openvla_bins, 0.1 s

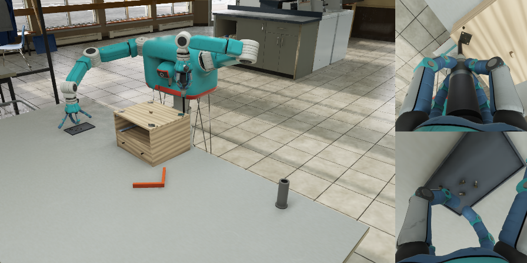R -694 -45 1929, 1 90 43, 72 29 -63, 8, tips 0 -11 111, 96 0 108, 0 11 111, -92 0 112. L -67 -213 1597, -2 90 43, -57 34 -75, 22, tips 0 16 122, 17 0 122, 0 -20 122, -19 0 122. Base. Camera 1588, 0 -90 -43

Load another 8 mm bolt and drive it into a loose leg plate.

128 128 128 128 128 128 17 128 128 128 128 128 128 128 128 128 128 128 128 128 128 128 128 128 128 15 128 129 129 128 128 129 128 128 128 128 128 128 128 128 128
